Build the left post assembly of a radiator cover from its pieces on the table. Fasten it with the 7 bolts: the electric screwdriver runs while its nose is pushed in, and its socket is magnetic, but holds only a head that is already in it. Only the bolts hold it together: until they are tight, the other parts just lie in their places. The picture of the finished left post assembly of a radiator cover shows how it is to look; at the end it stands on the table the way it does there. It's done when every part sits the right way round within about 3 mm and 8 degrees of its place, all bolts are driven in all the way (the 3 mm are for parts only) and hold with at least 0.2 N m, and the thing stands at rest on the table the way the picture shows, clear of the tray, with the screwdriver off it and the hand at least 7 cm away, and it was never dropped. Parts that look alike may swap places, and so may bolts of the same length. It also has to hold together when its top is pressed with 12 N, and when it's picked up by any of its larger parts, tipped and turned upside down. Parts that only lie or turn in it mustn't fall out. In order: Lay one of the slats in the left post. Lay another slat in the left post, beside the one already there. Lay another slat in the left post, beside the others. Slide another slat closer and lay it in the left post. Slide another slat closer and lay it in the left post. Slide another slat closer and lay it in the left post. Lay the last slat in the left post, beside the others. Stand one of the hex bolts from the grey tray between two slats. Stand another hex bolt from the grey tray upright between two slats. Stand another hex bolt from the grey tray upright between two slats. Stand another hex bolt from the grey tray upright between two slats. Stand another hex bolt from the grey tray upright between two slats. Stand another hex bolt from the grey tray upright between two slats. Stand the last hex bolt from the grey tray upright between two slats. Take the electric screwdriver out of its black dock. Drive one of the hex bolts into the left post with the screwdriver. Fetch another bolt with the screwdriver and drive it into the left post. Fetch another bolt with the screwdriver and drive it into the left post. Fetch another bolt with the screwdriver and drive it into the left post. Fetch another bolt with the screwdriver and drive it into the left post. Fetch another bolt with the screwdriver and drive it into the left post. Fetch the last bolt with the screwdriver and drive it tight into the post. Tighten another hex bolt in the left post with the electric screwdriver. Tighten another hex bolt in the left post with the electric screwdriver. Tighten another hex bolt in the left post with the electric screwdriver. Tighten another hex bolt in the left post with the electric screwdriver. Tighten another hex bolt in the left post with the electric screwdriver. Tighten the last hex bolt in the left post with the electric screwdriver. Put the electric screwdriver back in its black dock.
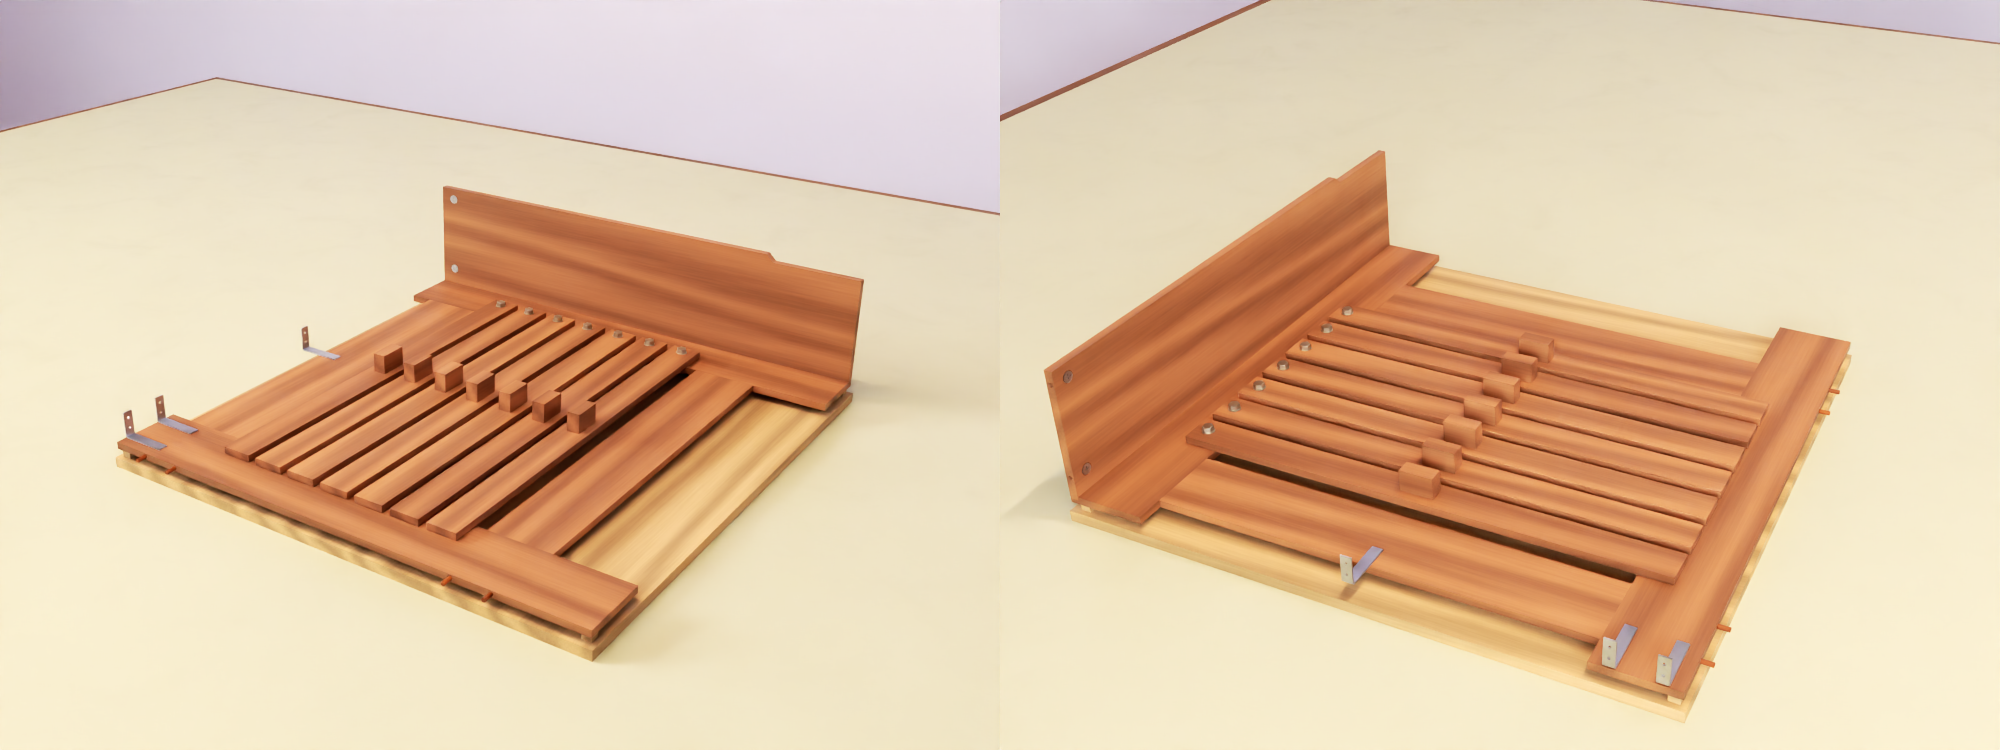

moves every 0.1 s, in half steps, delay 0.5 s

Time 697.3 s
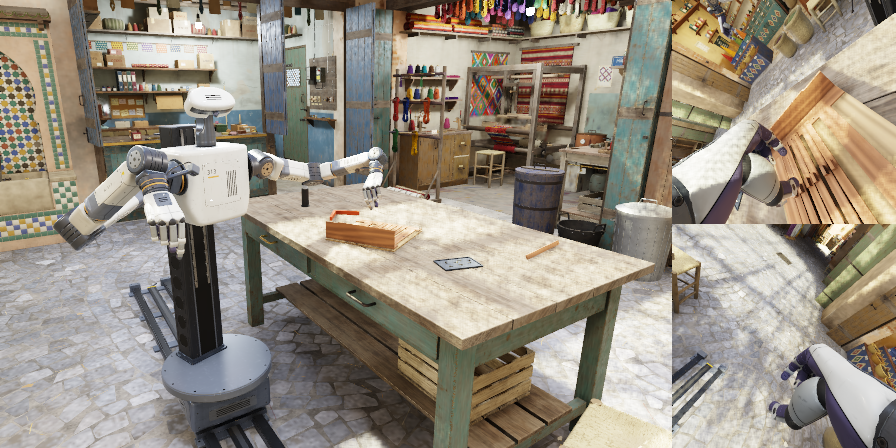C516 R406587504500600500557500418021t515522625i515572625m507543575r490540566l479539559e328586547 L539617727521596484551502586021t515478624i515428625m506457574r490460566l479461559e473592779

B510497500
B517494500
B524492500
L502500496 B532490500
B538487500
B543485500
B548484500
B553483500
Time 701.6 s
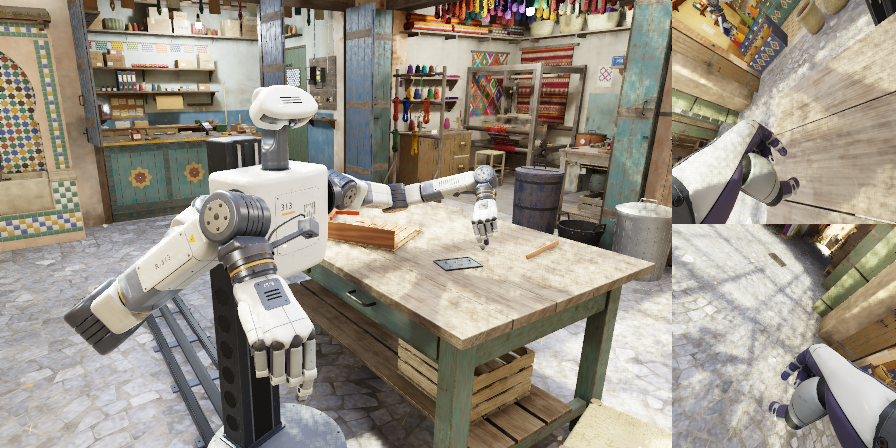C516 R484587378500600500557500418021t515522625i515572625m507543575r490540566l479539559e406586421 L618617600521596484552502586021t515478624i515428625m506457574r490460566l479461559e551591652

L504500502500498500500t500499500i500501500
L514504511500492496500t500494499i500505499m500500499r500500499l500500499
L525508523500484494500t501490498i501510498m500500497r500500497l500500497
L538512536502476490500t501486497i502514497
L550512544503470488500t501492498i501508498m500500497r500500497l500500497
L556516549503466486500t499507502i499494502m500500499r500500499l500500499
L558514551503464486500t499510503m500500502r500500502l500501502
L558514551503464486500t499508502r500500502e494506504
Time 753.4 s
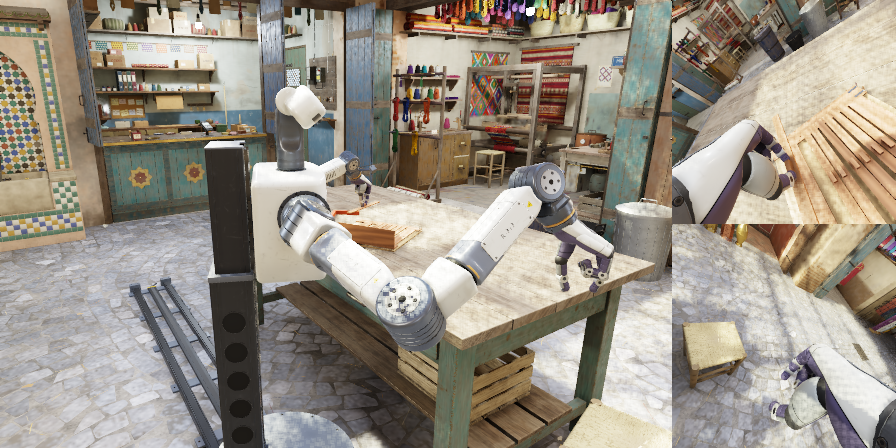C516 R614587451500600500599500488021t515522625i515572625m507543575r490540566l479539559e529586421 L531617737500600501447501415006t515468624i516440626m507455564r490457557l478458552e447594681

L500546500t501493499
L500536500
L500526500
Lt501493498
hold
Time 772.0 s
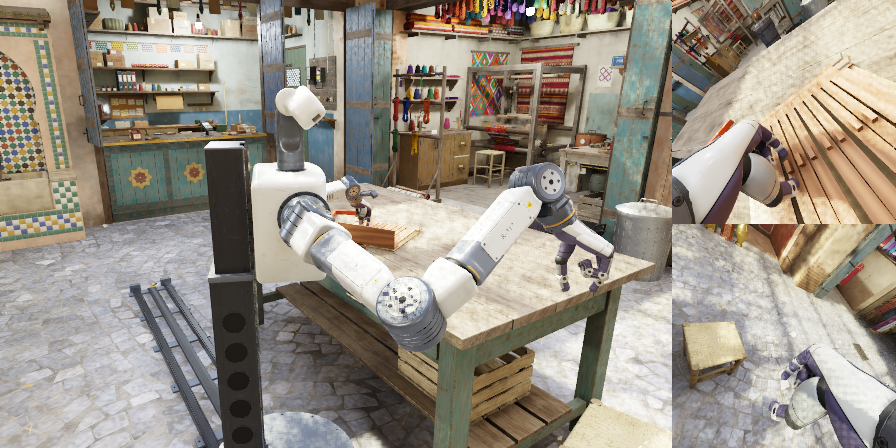C516 R614587451500600500599500488021t515522625i515572625m507543575r490540566l479539559e529586421 L531641733501600500449501414021t515479624i515429625m506457574r490459565l479461559e443604677

L500472500
L500482500
hold
hold
hold
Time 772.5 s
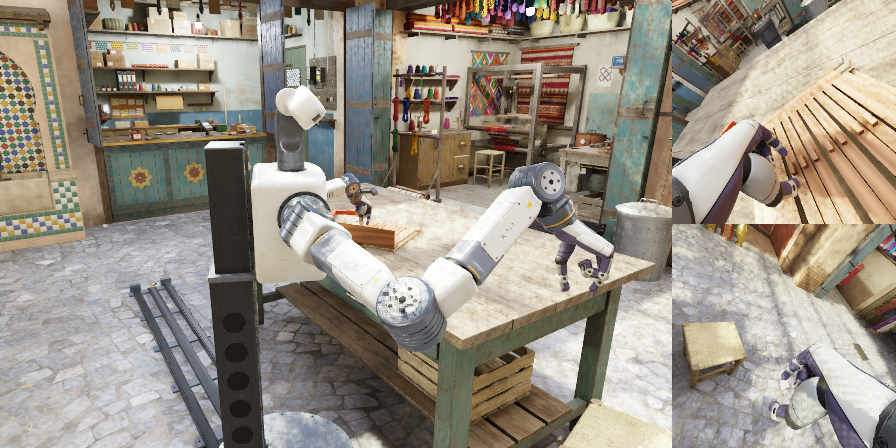C516 R614587451500600500599500488021t515522625i515572625m507543575r490540566l479539559e529586421 L531638733501600500449501414021t515479624i515428625m506457574r490460566l479461560e443602677

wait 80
L508502494
L521506487
L531508481
L537510478
L533508480
L525506485
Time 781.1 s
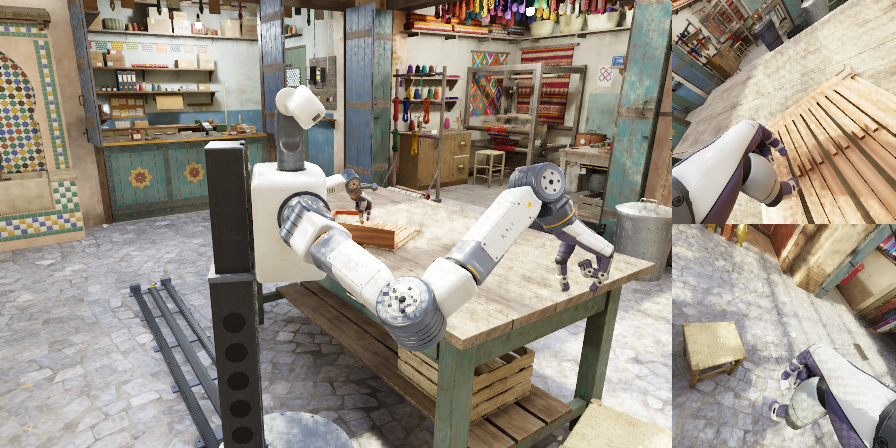C516 R614587451500600500599500488021t515522625i515572625m507543575r490540566l479539559e529586421 L531634733501600500449501414021t515479624i515428625m506457574r490460566l479461560e443601678

L512512491
L504522496
L500526500
L500520502
L500512500
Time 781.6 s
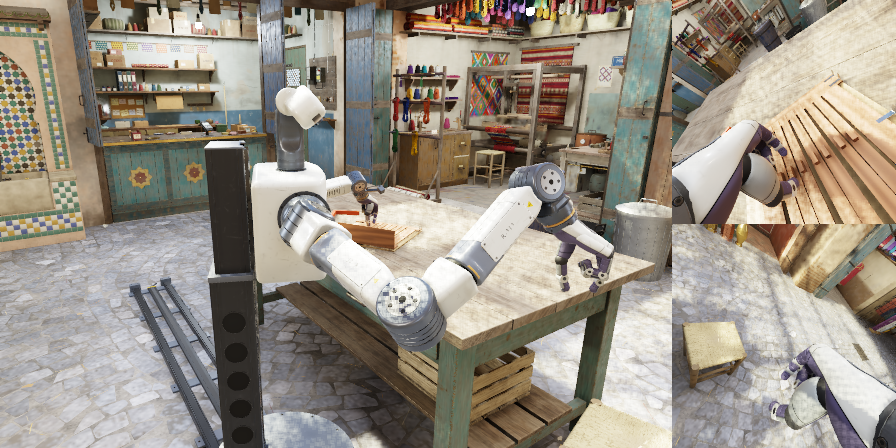C516 R614587451500600500599500488021t515522625i515572625m507543575r490540566l479539559e529586421 L539636728501600500449501414021t515479624i515428625m506457574r490460566l479461560e447598680

L500506500
L500502500
hold
hold
hold
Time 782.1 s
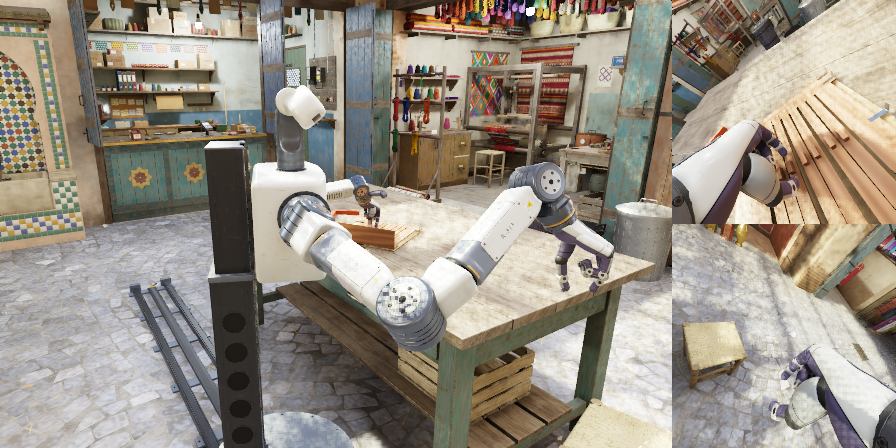C516 R614587451500600500599500488021t515522625i515572625m507543575r490540566l479539559e529586421 L540641727501600500449501414021t515479624i515428625m506457574r490460566l479461560e448599680

hold
hold
hold
L500502500
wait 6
Lt500499501
hold
hold
Lt500494500i500505500
L500502500t500493500
Lt500493499i500505500
L500502502t500493499i500505500
Lt500494499i500505500e498494502
Lt500496500i500505500
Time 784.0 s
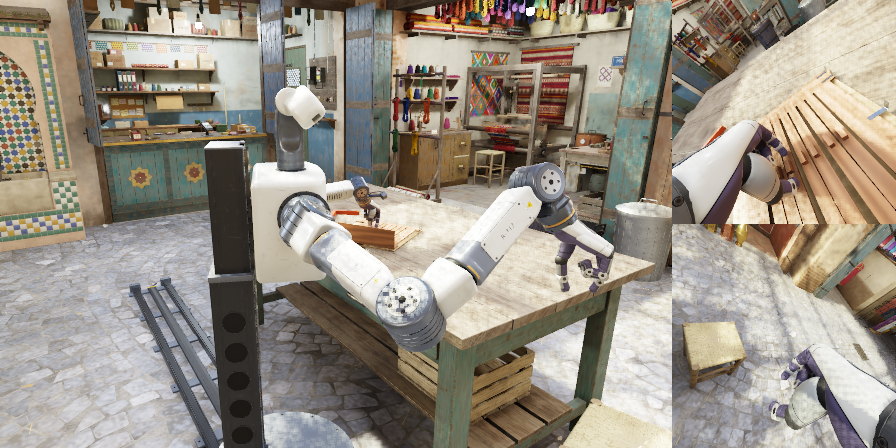C516 R613587451500600500599500488021t515522625i515572625m507543575r490540566l479539559e529586421 L540641727501600500449501414020t515478625i515428625m506457574r490460566l479461560e448599680

Lt500497500i500505500
Lt500502500i501506500
Lt500498499i500503499
Lt500493498i501506498m500500498r500499498l500500498
L500502500500502500500t501491498i501506498m500500497r500500497
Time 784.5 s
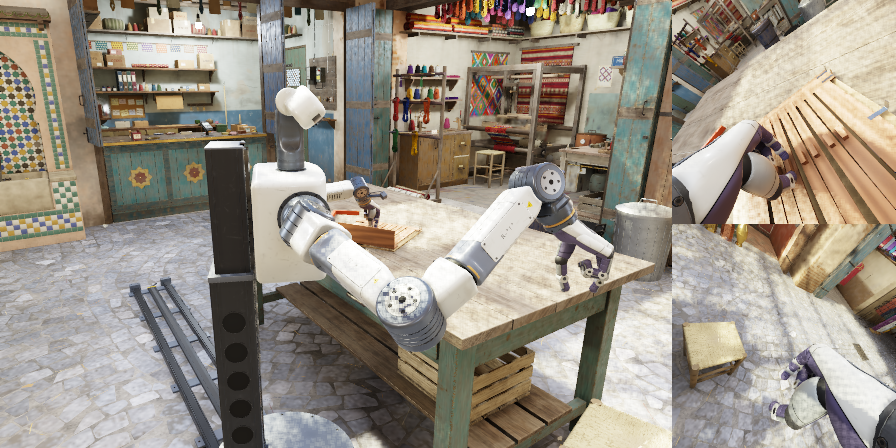C516 R614587451500600500599500488021t515522625i515572625m507543575r490540566l479539559e529586421 L540641727501600500449501414008t515469624i515436626m506457574r490460566l479461560e448599680

Li501506498m500500497r500500497l501500497
L500500500m500500497r500500497
Lm500500497r500500497l500500498
Lt500493498m500500497r500500497l500500498
Lm500500497r500500497l500500498
Lm500500497l500499498
Li501507498m500500497r500499498l500499498
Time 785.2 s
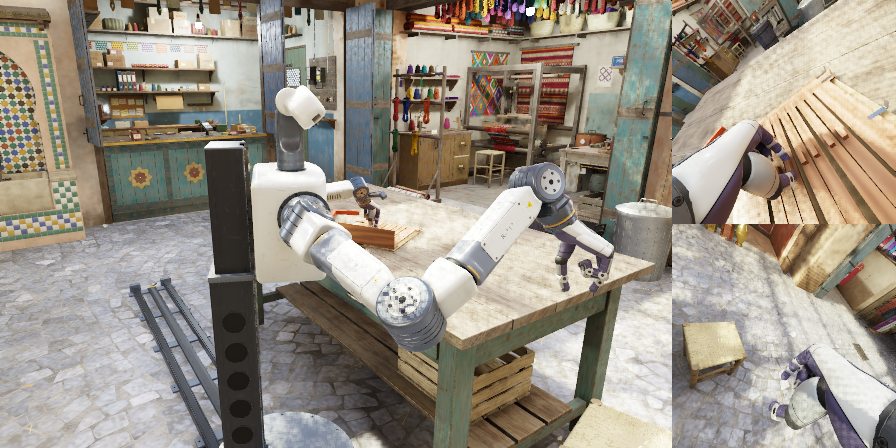C516 R613587451500600500599500488021t515522625i515572625m507543575r490540566l479539559e529586421 L540641727502600500449501414005t515468624i516440625m506456571r490460563l479461557e447599680

hold
Lm500499498l500499499
Lr499499499
L498500502
L496500502r500499499
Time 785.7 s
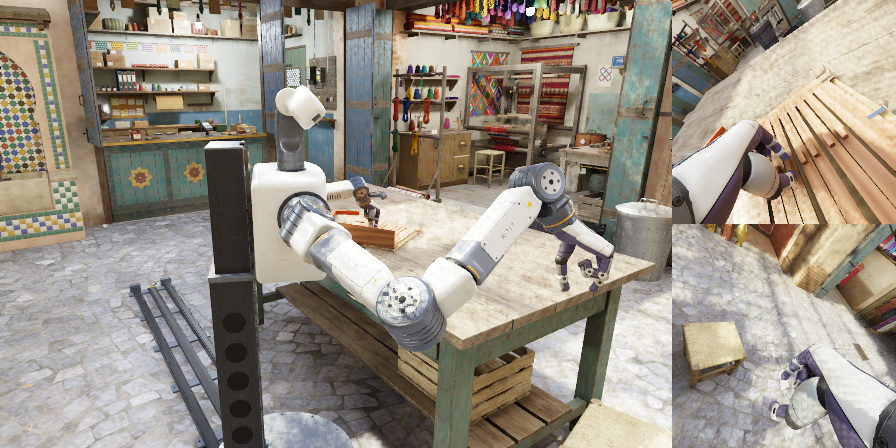C516 R614587451500600500599500488021t515522625i515572625m507543575r490540566l479539559e529586421 L540641727502600500449501414005t515468624i516439625m506456567r490460559l479460554e447599680

L496500502t500495499i500504499m500500501r500499500
Lt500501500i500498500r500500501
Lt500505501i499495501r500501502l500501501
Lt500509501i499491501m500501502r500501502l500501502
Li499492501m500501505r500501504l500501504
Lt500504500i500495500m500501507r500501505l500501505
Lr500501505
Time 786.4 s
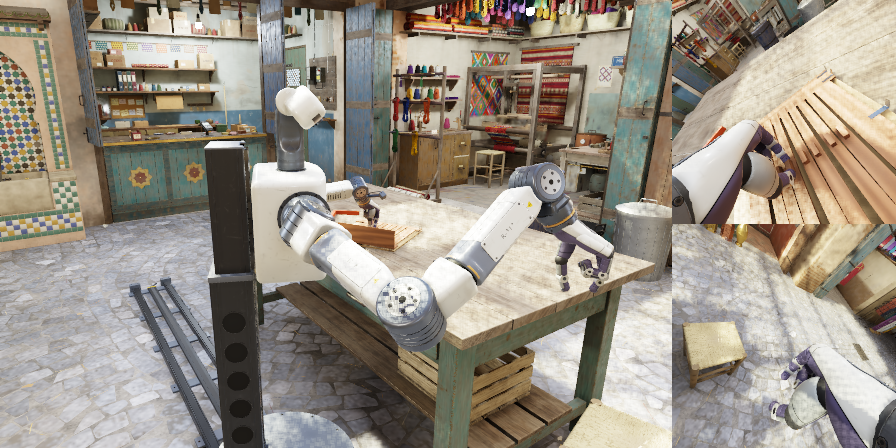C516 R614587451500600500599500488021t515522625i515572625m507543575r490540566l479539559e529586421 L540641728502600500449501414002t515466623i516442625m507455564r490458557l478459552e447599680

Lm499500504l500501503
Lt500504500i500496500r500500502
L500498500
Lt500504500m500500501
hold
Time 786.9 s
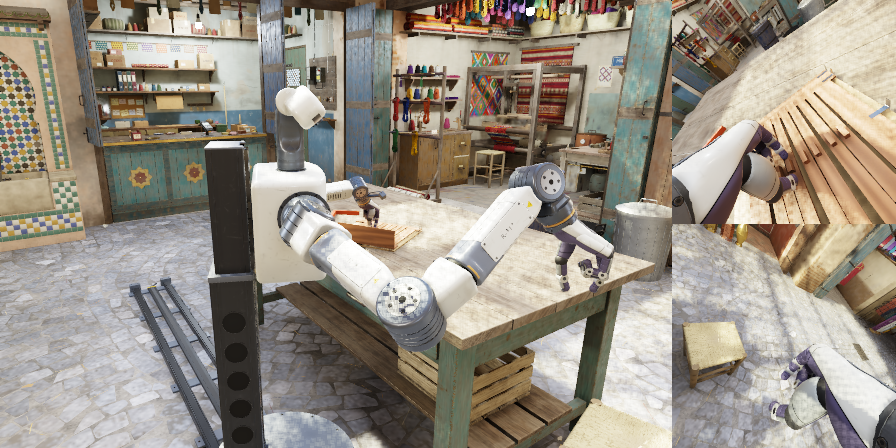C516 R614587451500600500599500488021t515522625i515572625m507543575r490540566l479539559e529586421 L540641728502600500449501414014t515474624i515433626m507456570r490460562l479460556e447599680

hold
L500496500
L500490500
L500482500
L500474500
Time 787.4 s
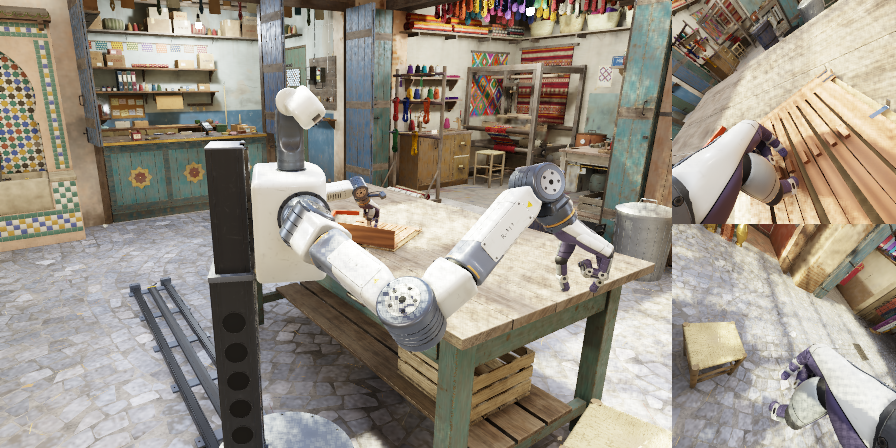C516 R614587451500600500599500488021t515522625i515572625m507543575r490540566l479539559e529586421 L540641728502600500449501414020t515478624i515429626m506456574r490460566l479461559e447599680

L500472500
L500472500
L500482500
hold
L500500500
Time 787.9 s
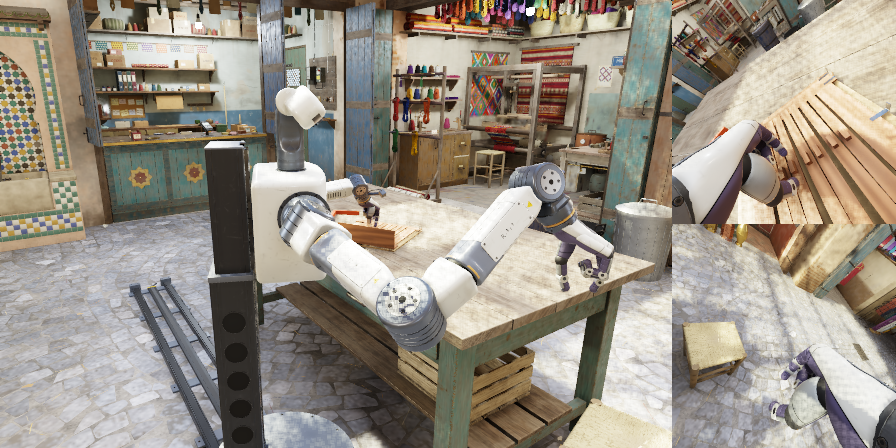C516 R614587451500600500599500488021t515522625i515572625m507543575r490540566l479539559e529586421 L540639728502600500449501414021t515478624i515428626m506456574r490460566l479461559e447599680

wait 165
L500488500
L500466500
L502444500
L500430498
L500434500
L500450500e506476508
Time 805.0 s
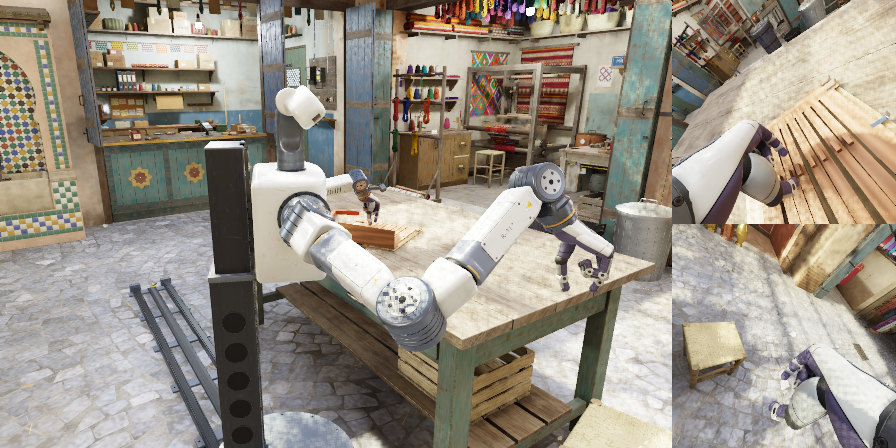C516 R614587451500600500599500488021t515522625i515572625m507543575r490540566l479539559e529586421 L540634728502600500449501414021t515478624i515428626m506456574r490460566l479461559e447597680

L500470500
hold
hold
hold
hold
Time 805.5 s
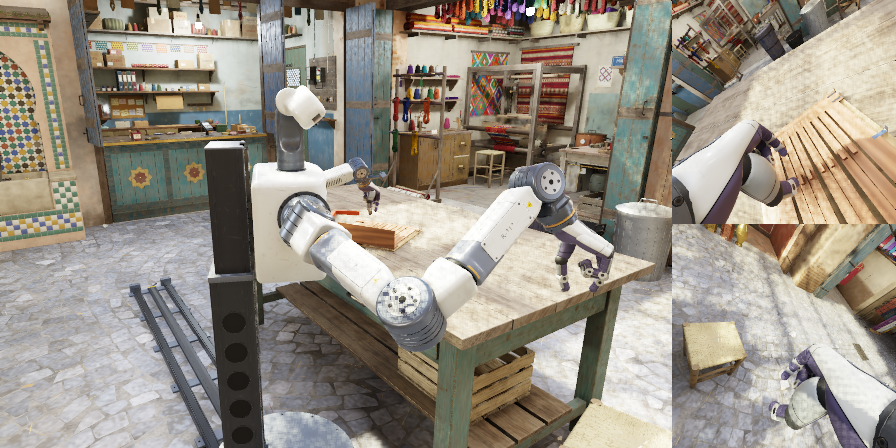C516 R614587451500600500599500488021t515522625i515572625m507543575r490540566l479539559e529586421 L540621728502600500449501414021t515478624i515428626m506456574r490460566l479461559e449594682

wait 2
B499501497
B498503487
B497506473
B496510459
B494513447
B492515438
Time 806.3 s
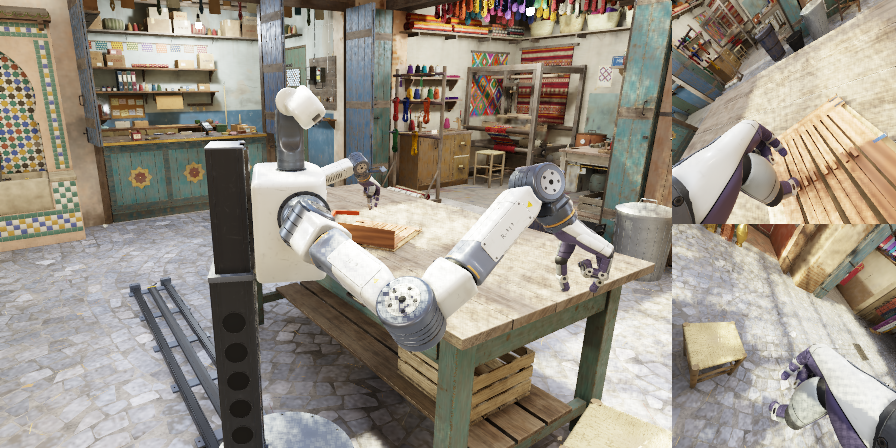C516 R614587451500600500599500488021t515522625i515572625m507543575r490540566l479539559e529586421 L540617728502600500449501414021t515478624i515428626m506456574r490460566l479461559e449592683

B491516431
B489517426
B488516425
B488515427
B488514432
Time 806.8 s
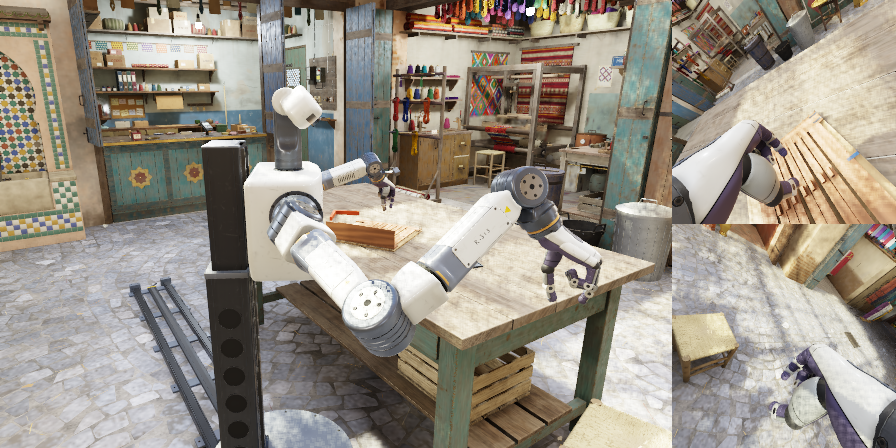C516 R600587437500600500597500477021t515522625i515572625m507543575r490540566l479539559e512586417 L558617721501600500439501421021t515478624i515428626m506456574r490460566l479461559e463592686

B488512438
B490509449
B492506460
L502500500 B495504474
B498502488
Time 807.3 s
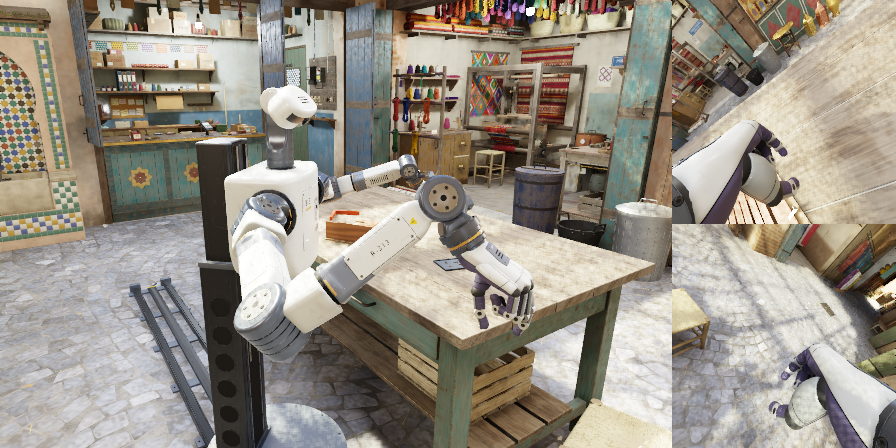C516 R559587412500600500588500452021t515522625i515572625m507543575r490540566l479539559e470586416 L595617696501600500420501440021t515478624i515428626m506456574r490460566l479461559e494591688

hold
hold
hold
hold
hold
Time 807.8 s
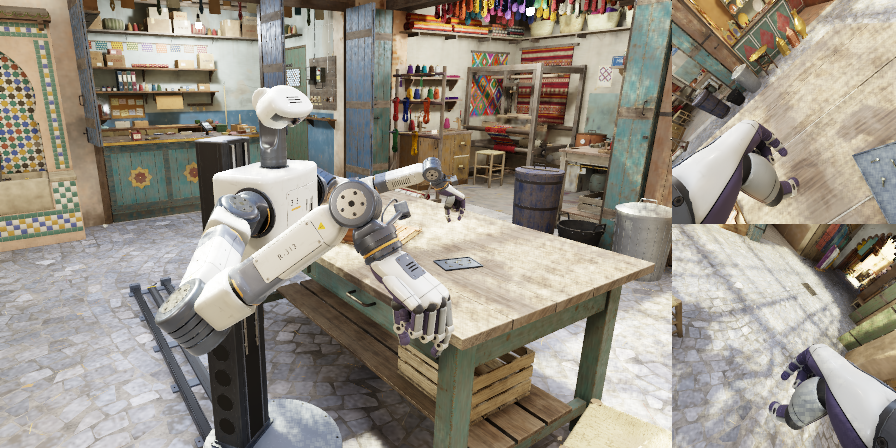C516 R528587400501600500578500437021t515522625i515572625m507543575r490540566l479539559e441586420 L613616674501600500411501455021t515478624i515428626m506456574r490460566l479461559e514592684

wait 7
Lt500502501i500497501
Lt499510502i499487502
Lt500522501i500477500
Lt500526499i500474498
Lt501524497i501479496
hold
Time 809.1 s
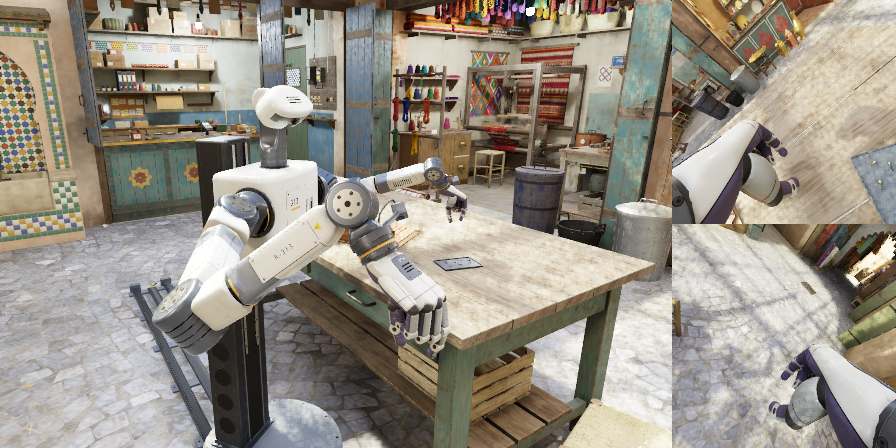C516 R528587400500600500578500437021t515522625i515572625m507543575r490540566l479539559e441586420 L614617673501600499411501455021t515478624i515428626m506456574r490460566l479461559e514592684

hold
hold
hold
hold
hold
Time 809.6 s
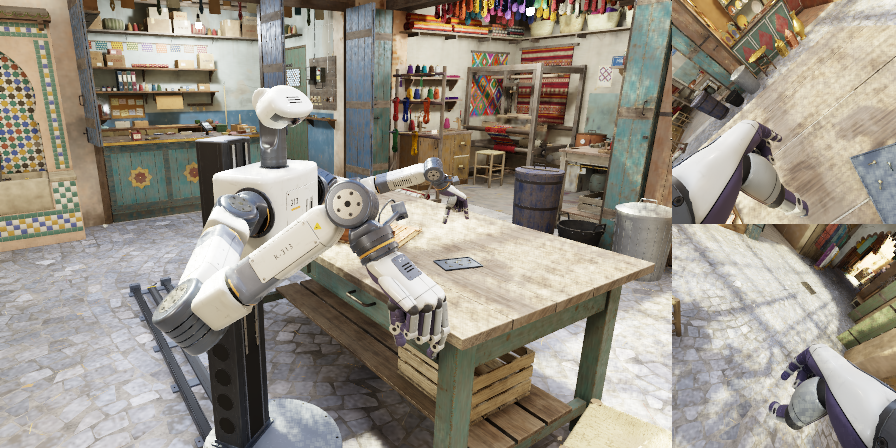C516 R528587400500600500578500437021t515522625i515572625m507543575r490540566l479539559e441586420 L614617673501600499411501455067t515509624i515397625m506456574r490460566l479461559e514592684

hold
Lt500497501i500501500
L498502496t500495501
L496504490500502500500t500492501i500503500
L491508482500504500500t499493500i499506499
L487512475500506500500t499491500i499506499
L485514471500508500500t500490497i500505498
L484516465500508502500t500488491i500508489
L478522453500512502500t501486483i501511483
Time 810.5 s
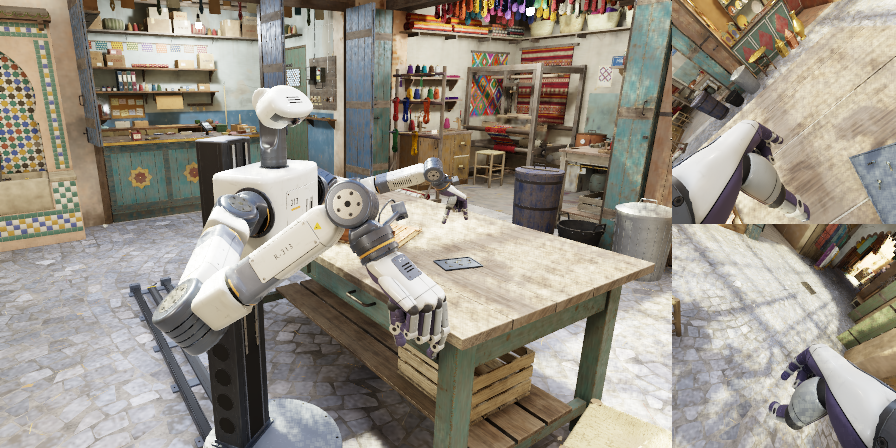C516 R528587400500600500577500437021t515522625i515572625m507543575r490540566l479539559e441586420 L614617673501600499411501455064t516508624i516403626m506456574r490460566l479461559e514592684

L473528439500514502500i501510484
L469532428500516500500t501489491i501509492
L467534426500518500500t501490497i501510498e486510501
L465536426500518502500t501489499i501512500
L467538428500518502500t501491500i502512500
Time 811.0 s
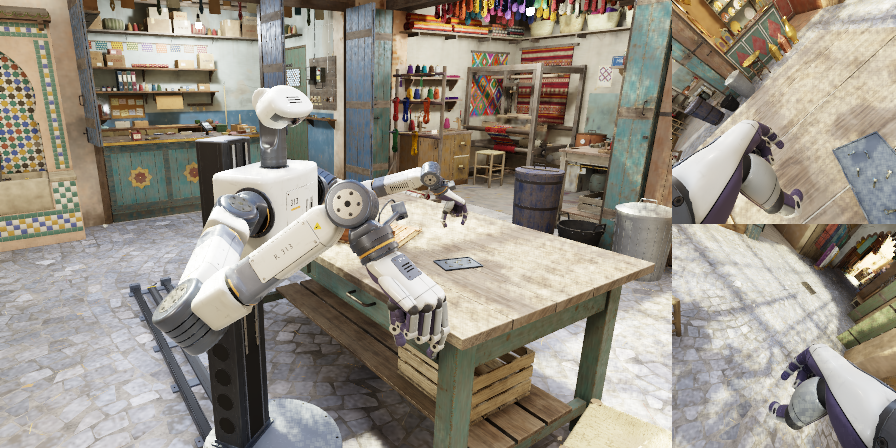C516 R528587400500600500577500437021t515522625i515572625m507543575r490540566l479539559e441586420 L610620665501600500408501461040t515491619i515417620m506456574r490460566l479461559e512595684

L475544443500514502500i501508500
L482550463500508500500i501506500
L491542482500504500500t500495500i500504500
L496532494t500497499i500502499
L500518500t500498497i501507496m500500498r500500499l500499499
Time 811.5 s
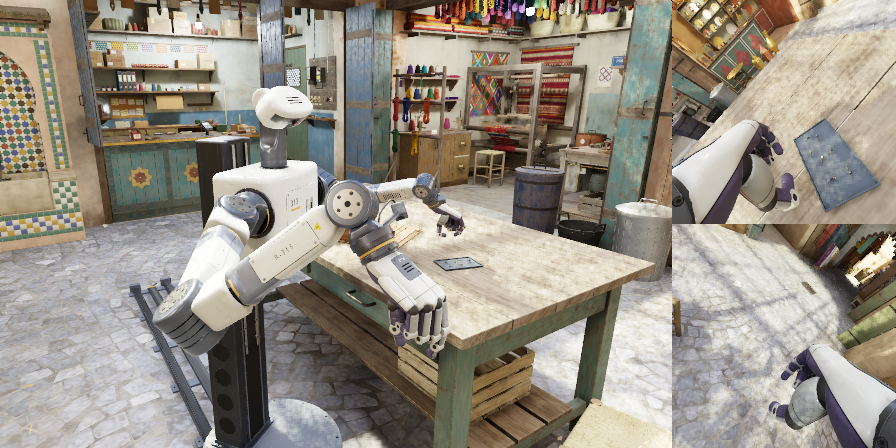C516 R528587400500600500577500437021t515522625i515572625m507543575r490540566l479539559e441586420 L602629647500600500403500475015t517474607i517433608m506456574r490460566l479461559e508598684

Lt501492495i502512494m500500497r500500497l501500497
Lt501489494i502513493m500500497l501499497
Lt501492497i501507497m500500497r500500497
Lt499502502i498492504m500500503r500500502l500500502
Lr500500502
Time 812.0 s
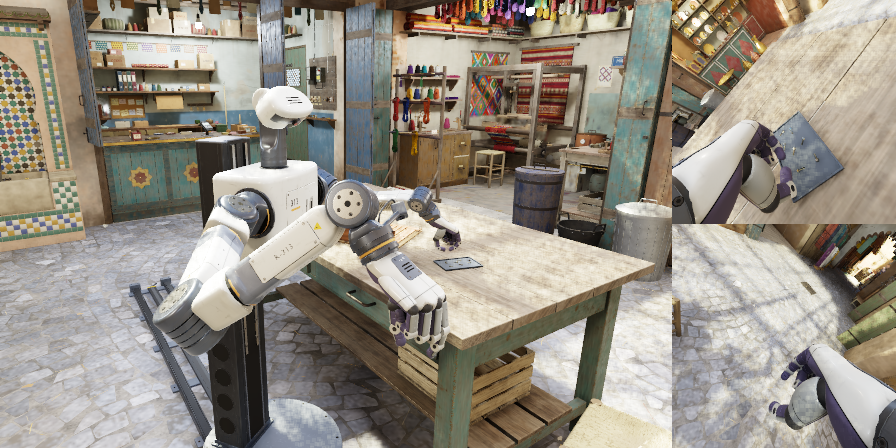C516 R528587400500600500578500437021t515522625i515572625m507543575r490540566l479539559e441586420 L599639640500600501402500481003t518467606i518441608m506456574r490460566l479461559e507601683

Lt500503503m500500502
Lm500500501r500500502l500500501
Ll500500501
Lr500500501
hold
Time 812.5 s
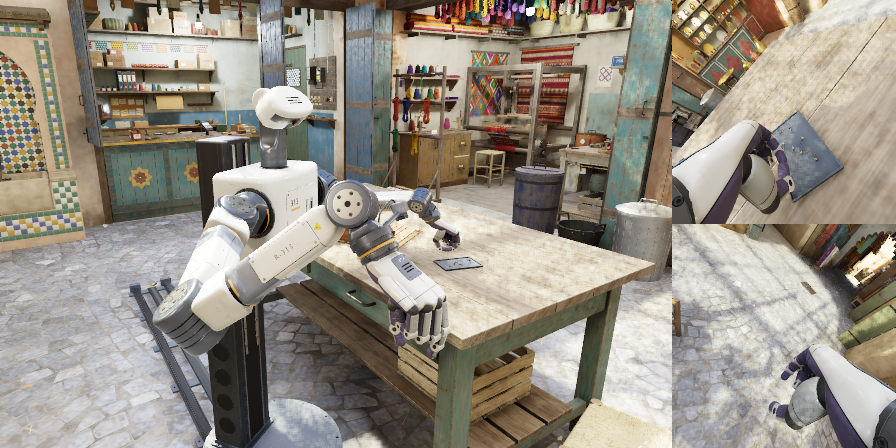C516 R528587400500600500578500437021t515522625i515572625m507543575r490540566l479539559e441586420 L599639640500600500402500481000t518462604i519447606m506457572r490460564l479461558e506602683

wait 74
L500492500
L502472498
L504458496500508500500
L506462494500522500500
L510476492500532500500i500499500
L512488491500536500500e502488504
L512496491498536500500
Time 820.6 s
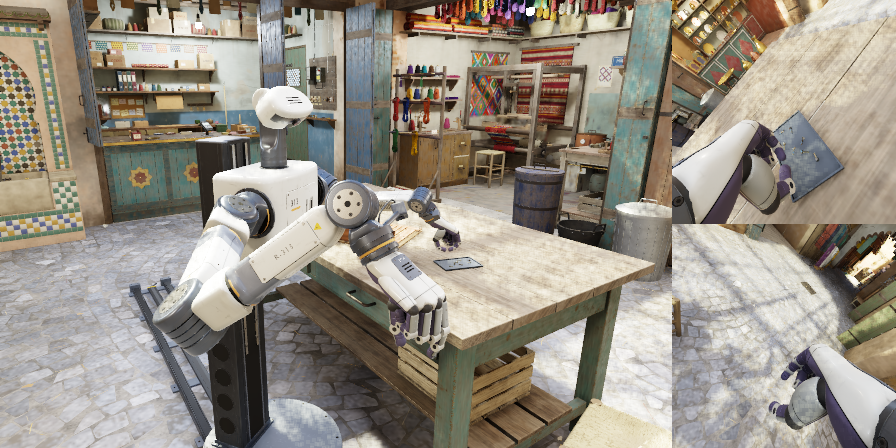C516 R528587400500600500577500437021t515522625i515572625m507543575r490540566l479539559e441586420 L599639640500600500402500481000t518464606i519442607m506457574r490460566l479461559e506602683

L512500493498536500500
L512502493500538500500
L512500493500538500500
L510502490500536500500
L510502490498536500500
